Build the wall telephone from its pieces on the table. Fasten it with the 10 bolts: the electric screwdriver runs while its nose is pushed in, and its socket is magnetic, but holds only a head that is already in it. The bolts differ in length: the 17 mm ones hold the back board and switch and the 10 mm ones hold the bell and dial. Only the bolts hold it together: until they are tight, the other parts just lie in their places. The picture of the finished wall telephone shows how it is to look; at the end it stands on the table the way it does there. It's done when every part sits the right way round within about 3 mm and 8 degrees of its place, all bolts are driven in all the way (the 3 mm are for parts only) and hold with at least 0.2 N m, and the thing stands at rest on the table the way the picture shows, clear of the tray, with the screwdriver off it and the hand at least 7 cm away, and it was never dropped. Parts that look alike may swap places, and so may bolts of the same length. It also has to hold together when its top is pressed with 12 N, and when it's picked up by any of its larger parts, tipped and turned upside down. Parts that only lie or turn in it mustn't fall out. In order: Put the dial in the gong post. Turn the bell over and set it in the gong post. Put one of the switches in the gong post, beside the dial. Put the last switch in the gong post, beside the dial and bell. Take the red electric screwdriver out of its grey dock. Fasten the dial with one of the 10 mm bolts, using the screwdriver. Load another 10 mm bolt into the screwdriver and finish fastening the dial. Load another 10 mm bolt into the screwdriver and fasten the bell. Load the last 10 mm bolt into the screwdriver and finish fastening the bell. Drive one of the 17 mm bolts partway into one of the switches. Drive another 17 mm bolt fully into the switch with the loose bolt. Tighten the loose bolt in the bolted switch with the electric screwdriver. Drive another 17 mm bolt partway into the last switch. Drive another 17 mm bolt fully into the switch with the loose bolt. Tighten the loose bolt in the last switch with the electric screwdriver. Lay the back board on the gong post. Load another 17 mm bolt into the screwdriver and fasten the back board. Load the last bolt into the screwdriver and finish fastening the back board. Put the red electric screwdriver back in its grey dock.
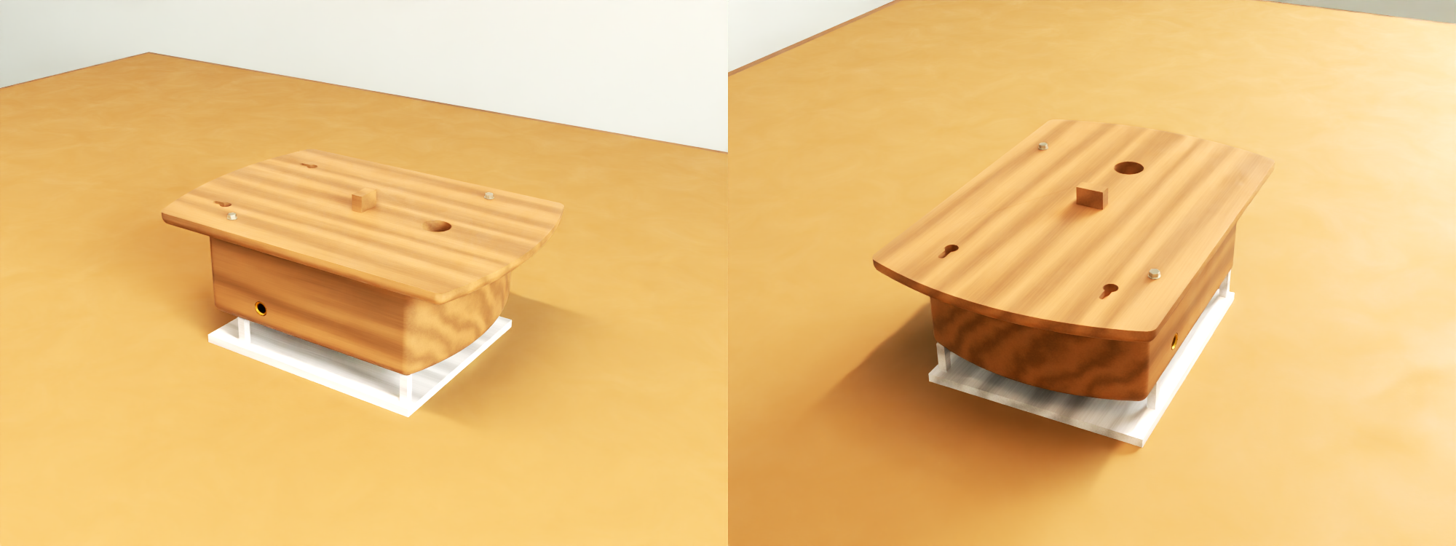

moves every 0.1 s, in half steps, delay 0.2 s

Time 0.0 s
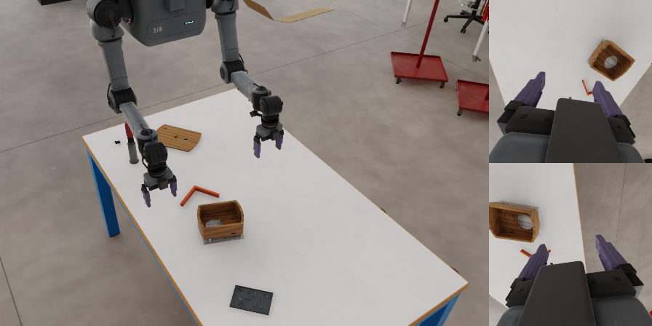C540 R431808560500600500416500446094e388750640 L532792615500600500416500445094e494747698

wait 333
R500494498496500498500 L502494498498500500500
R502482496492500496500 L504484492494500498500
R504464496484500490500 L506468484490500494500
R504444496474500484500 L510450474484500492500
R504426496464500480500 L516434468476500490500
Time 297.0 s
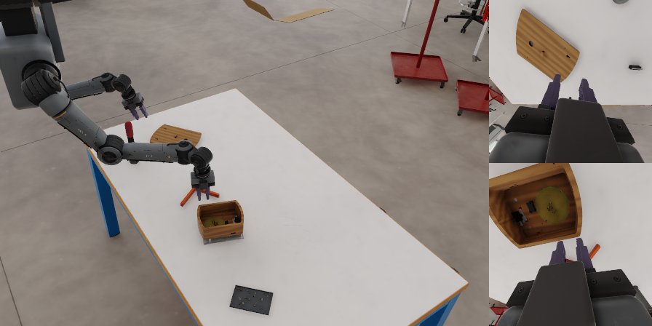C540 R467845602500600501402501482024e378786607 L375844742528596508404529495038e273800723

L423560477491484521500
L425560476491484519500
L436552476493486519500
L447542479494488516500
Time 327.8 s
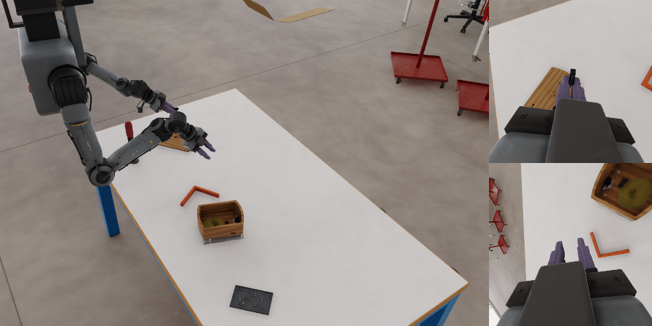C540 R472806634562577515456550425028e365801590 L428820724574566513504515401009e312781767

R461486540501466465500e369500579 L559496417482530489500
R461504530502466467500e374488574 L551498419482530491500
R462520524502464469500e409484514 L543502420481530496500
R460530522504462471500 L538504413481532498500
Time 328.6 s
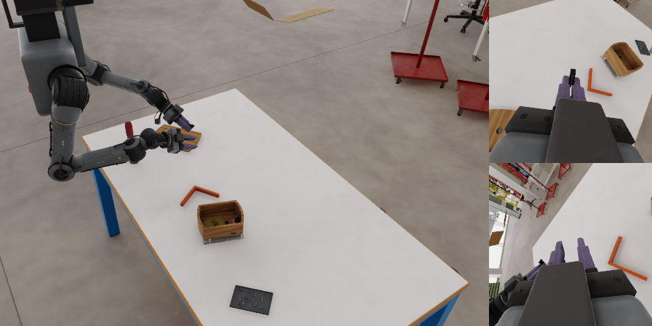C540 R454808649573541556528556422028e330797592 L448822686573555459458488410009e331788753

R483524528504474479500 L516506415483532505500
R500522529502482487500 L511504431487526505500
R512518528501490494500 L507504452491520504500
R519512523 L507502472494512501500
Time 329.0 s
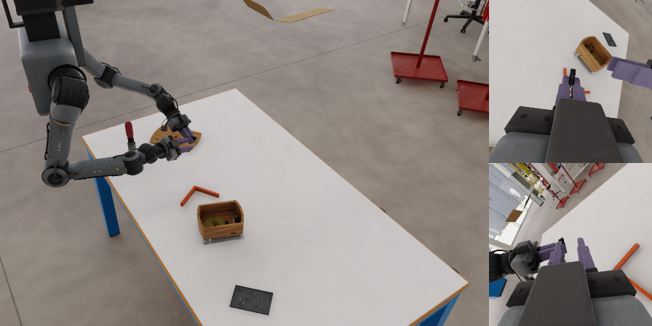C540 R449813655565528570552551432028e331797585 L451824667558552437439476425009e344786746

R516506517 L502502487
R509504513500500500500
R503502506
hold
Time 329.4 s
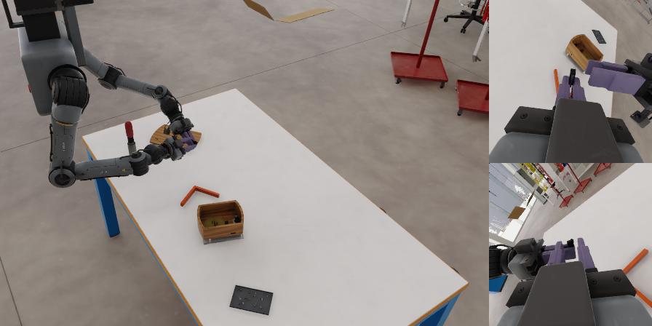C540 R452815659565527571554551433028e335798587 L452824664554550432435473429009e348785744

hold
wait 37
R500500502
R505502505
R510504510
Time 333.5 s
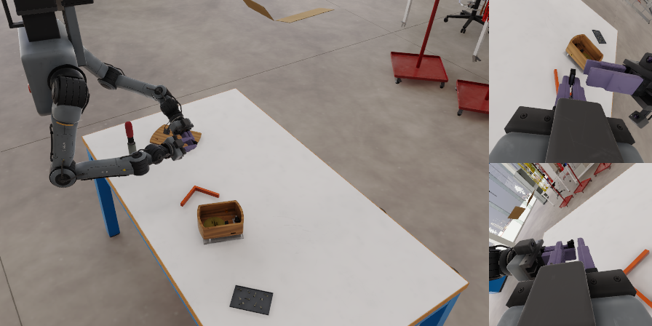C540 R453815659565527571553551432028e335798587 L452824664554550433435474428009e347785744

R513504516
R514504518502498500500
R511506516
R508504511
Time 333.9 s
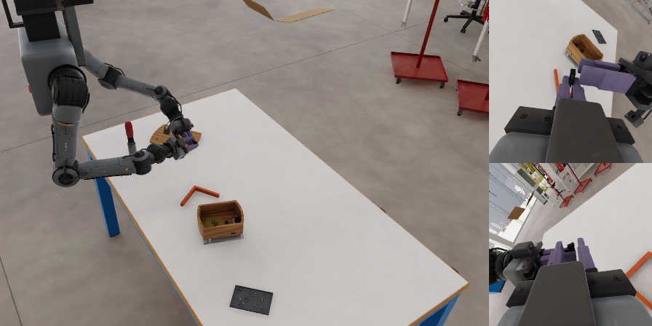C540 R455816662564526572554551433028e338799589 L452824664554550433435474428009e347785744

R503502506
hold
R500500500
hold
hold
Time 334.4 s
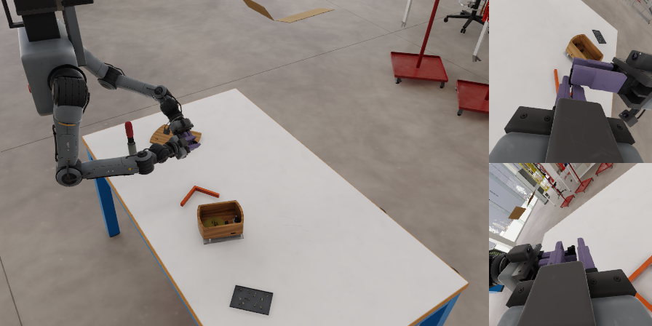C540 R456817664564526572554551433028e339800590 L452824664554550433435474428009e347785744

hold
R500500500500500498492
hold
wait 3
R500500500500500500492
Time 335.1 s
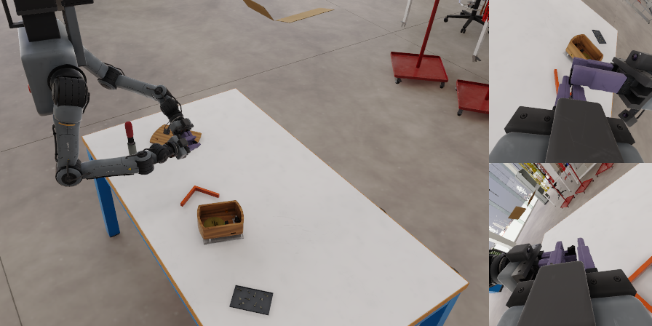C540 R456817664564526572555551433026e339800590 L452824664554550433435474428009e348785744

hold
R500500500500500500493
hold
hold
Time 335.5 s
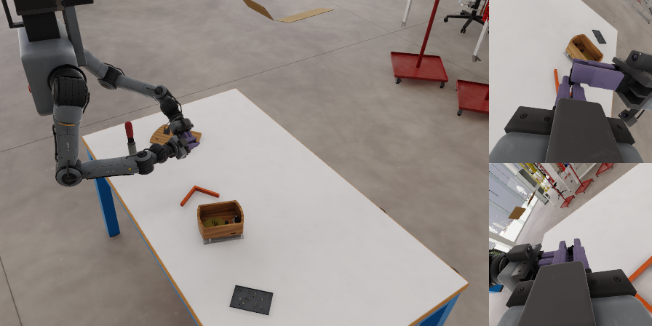C540 R456817664564526572554551433015e339800590 L452824664554550433435474428009e347785744

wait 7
L500500500500500502514
L500500500500500502511
hold
hold
hold
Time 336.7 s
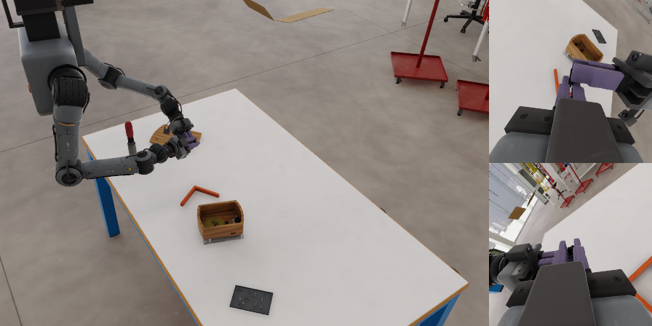C540 R456817664564526572554551433015e339800590 L452824664554551433436473428009e348785744

hold
hold
L496498503
L493494507
L487488517
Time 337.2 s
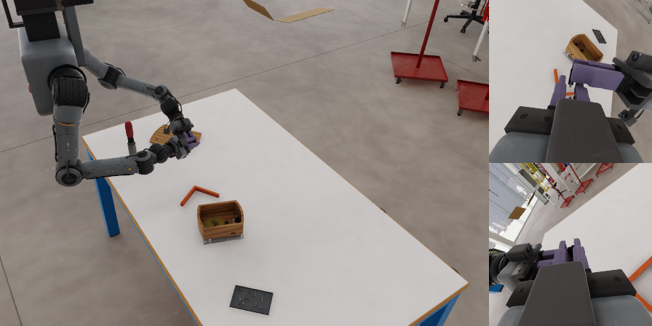C540 R456817664564526572555551433015e339800590 L452824664554551433436473428020e347785744

L480482524
L477480529
L476480525
L483484518
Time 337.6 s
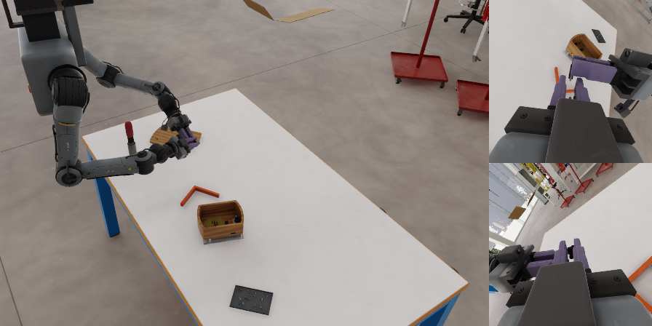C540 R456817664564526572555551433015e339800590 L448820669554551433436473428020e344785749

L490490512
hold
L500500502
hold
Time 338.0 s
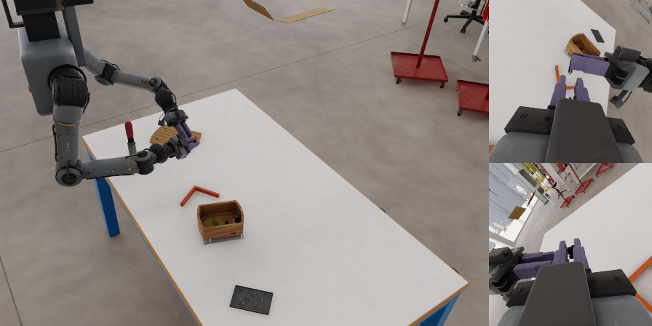C540 R456817664564526572555551433015e339800590 L445818672554551433436473428020e341784752

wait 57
R502498498500502502500
R505496493501506506500
R509492484500510510500
R517486470500518518500
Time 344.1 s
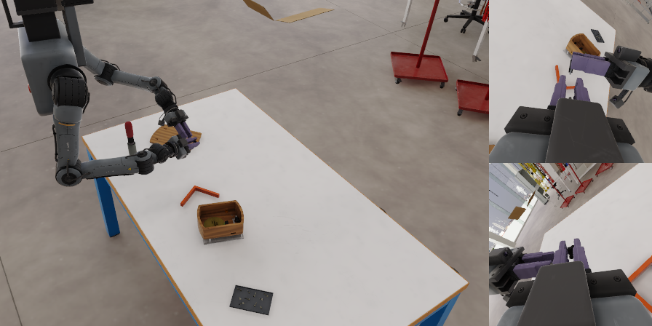C540 R457817664565526571553552433015e339800590 L445818672554551433436473428020e341784752

R526480458501526526500
R533476449500532533500
R536478442501536535500
R537492438501538536500
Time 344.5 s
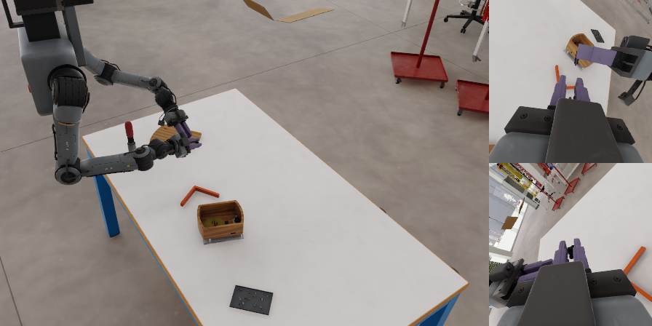C540 R461813656570537561533559426015e339800594 L445818672554551433436473428020e341784752

R534510436501538538500
R530526437501538538500
R529538439501538536500
R527546440499538537500
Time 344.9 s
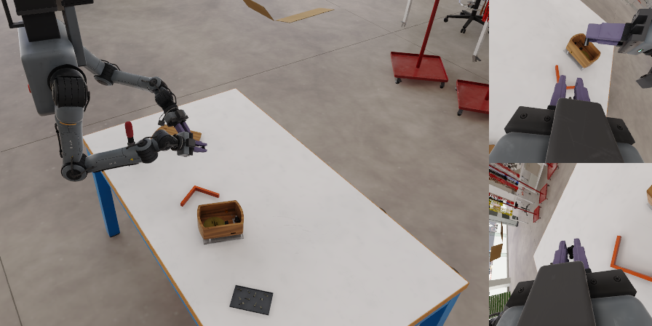C540 R469813642571557541493564423015e345801601 L445818672554551433436473428020e341784751

R527548440499538539500
R529546439501538538500
R529546441501538536500
R525546442499536537500
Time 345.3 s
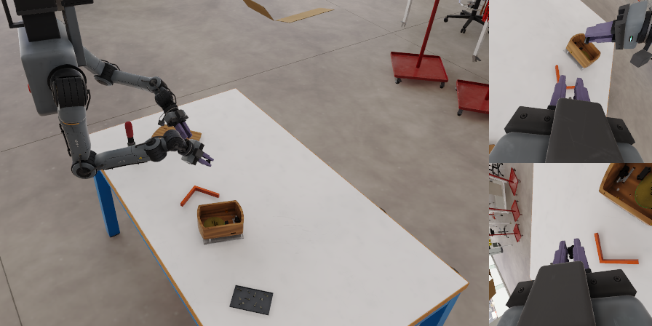C540 R475824628561576522453556432015e356801604 L445818672554551433436473428020e341784751

R525544440499536537500
R525544440501538538500
R525546442501538538500
R526542444501538536500
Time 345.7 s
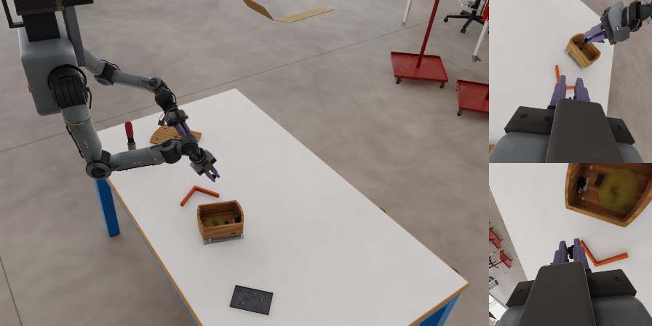C540 R481834615540591508422539450015e372800601 L445818672554551433436473428020e341784751

R524538446499536537500
R519534453500532533500
R515530462501528526500
R509522474500520518500
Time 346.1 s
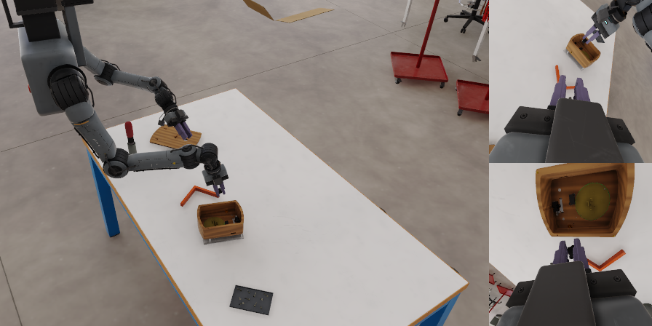C540 R486844603514599501404513476015e390794599 L445818672554551433436473428020e341784751

R507514482500510510500
R504506491501504504500
R502502498500502502500
hold
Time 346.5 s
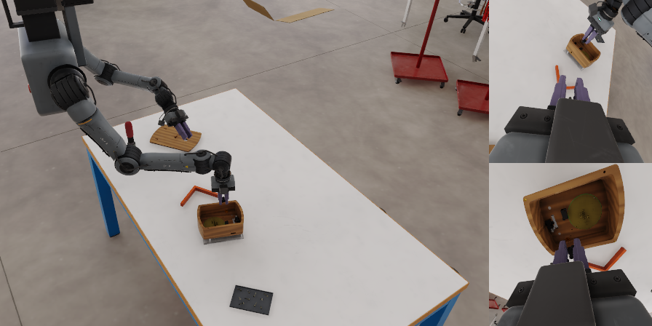C540 R488848597501600501401501488015e397791598 L446818672554551433436473428020e341784751

hold
hold
hold
hold
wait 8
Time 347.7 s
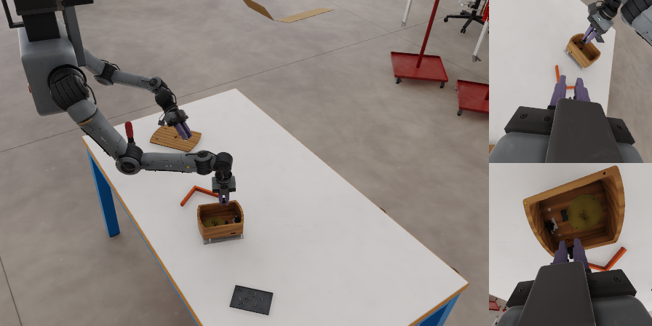C540 R488848597501600500401501489015e397791598 L445818672554551433436473428020e341784751

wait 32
R500504500
R500510500
R500520500
R500532500
R498544500
R500554500
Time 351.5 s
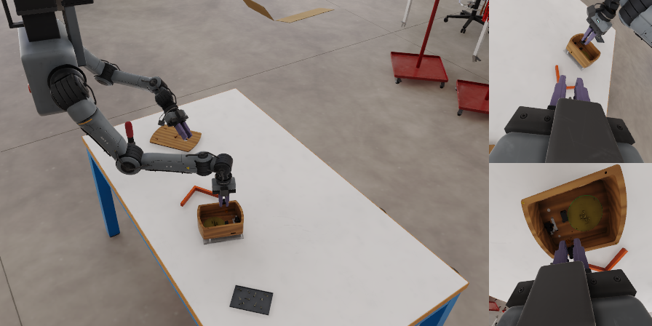C540 R488852597501600501401501489015e398791598 L445818672554551433436473428020e341784752

R500556500
R502548498
R499538496
R500526498
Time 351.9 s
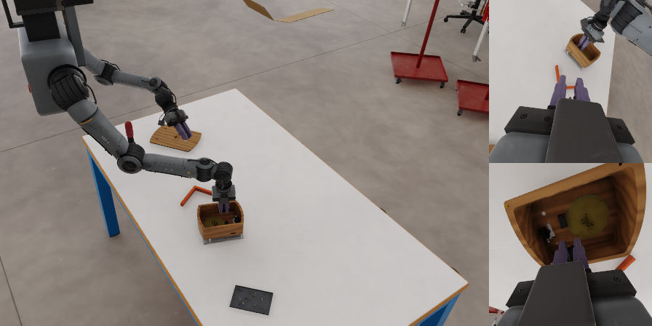C540 R488863597501600501401501489015e400789599 L445818672554551433436473428020e341784751

R500516500
R502506500
hold
R500500500
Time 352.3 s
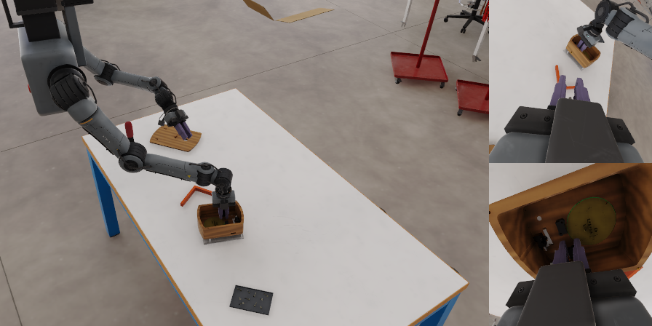C540 R488869597501600501401501489015e401789599 L445818672554551433436473428020e341784751

hold
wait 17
R500502500
R500506500
R498506502
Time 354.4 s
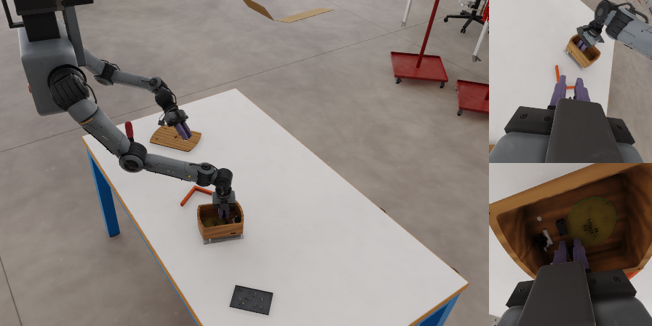C540 R488869597501600500401501489015e401789599 L445818672554551433436473428020e341784752

R498506502500498498500
R499506504
R499506504
hold
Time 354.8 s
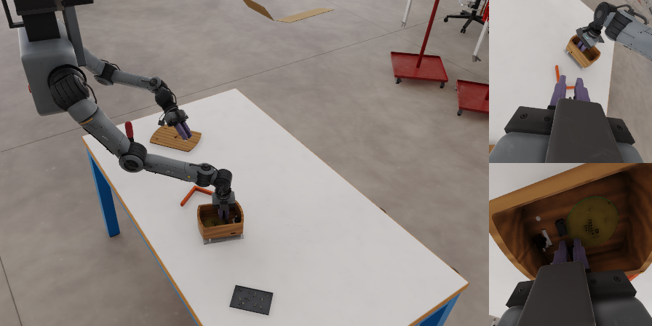C540 R488870597502600500401502488015e400789600 L445818672554551433436473428020e341784752

R502502502
hold
R500502500
hold
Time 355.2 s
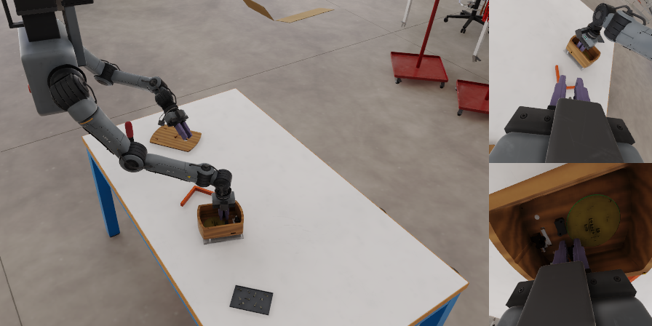C540 R488871598502600500401502488015e401789600 L445818672554551433436473428020e341784752

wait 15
R500500500500500500514
R500500500500500500509
hold
hold
hold
R500502500500500500500
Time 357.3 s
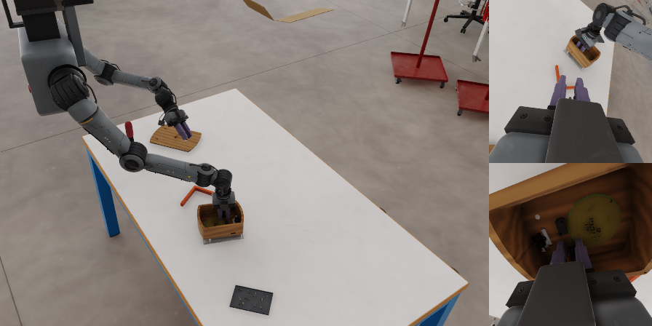C540 R488871598502600500401502488026e401789600 L446818672554551433436473428020e341784751

hold
R500498500
R500492502
R500478502
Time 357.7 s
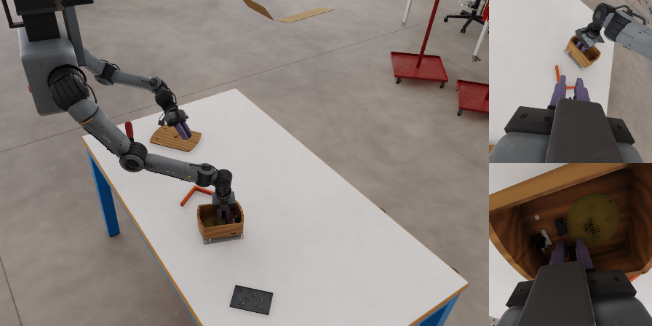C540 R488871598501600500401501488024e401789600 L445818672554551433436473428020e341784751

R498464500
R498448500
R500432500
R502428500
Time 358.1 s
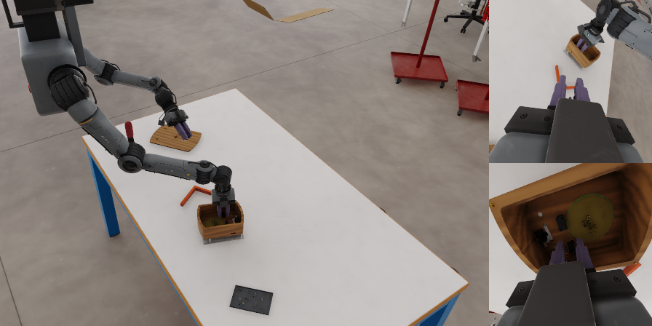C540 R488863598502600500401502488024e398790600 L445818672554551433436473428020e341784751

R502434500
R502448500
R500466500
R500482500
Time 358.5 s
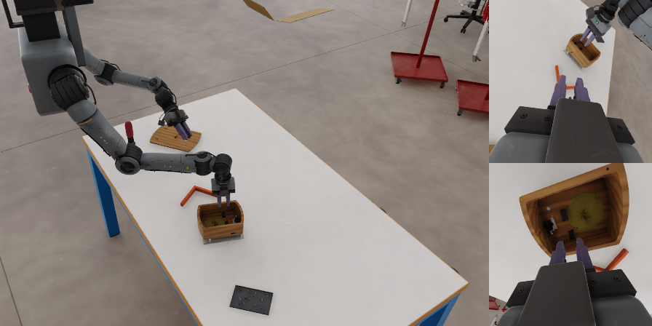C540 R488848598502600500401502488024e397791598 L445818672554551433436473428020e341784751

R500494500
hold
hold
hold
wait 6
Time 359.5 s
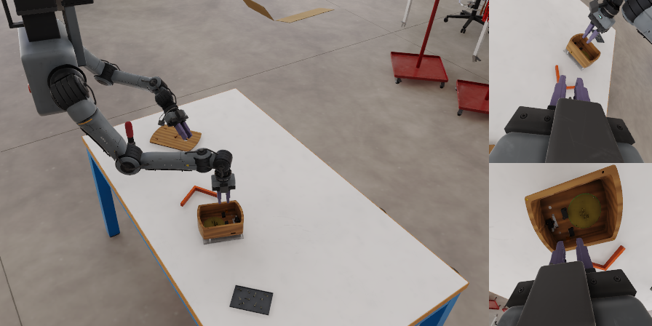C540 R488846598502600500401502488024e397791598 L445818672554551433436473428020e341784752

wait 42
B498498501
B492494505
B485488509
B479482513
B473477517
B467472520
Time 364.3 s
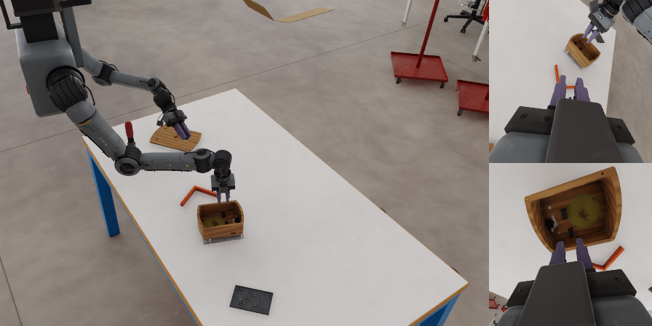C540 R486846597502600500401502486024e395791593 L442818669555551434437473427020e335784745

B462468523
B458464526
B454461528
B452458530
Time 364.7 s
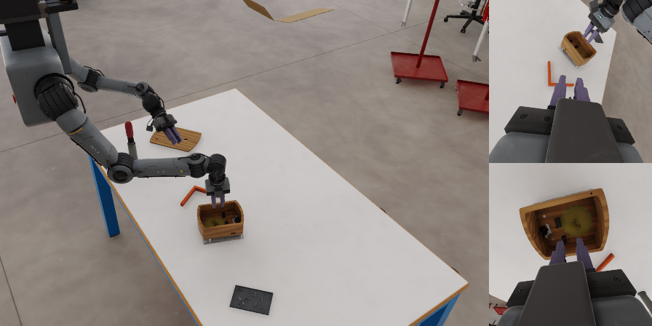C540 R481846589501600500402502480024e389791579 L432818659559551437442473423020e319784726

B450457531
B449456532
B449456532
B450456532
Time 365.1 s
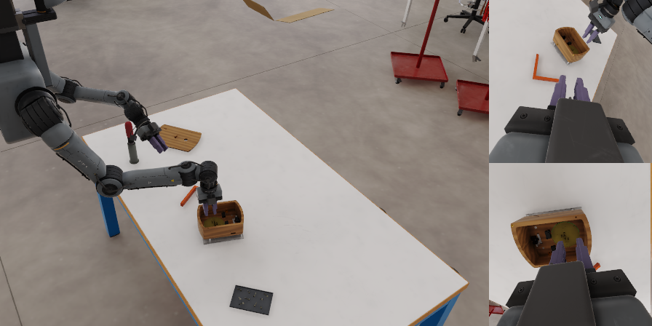C540 R473846578501600500404502471024e383791559 L418818643565551443449473418020e299784699

B452458530
B454460529
B457463527
B461466524
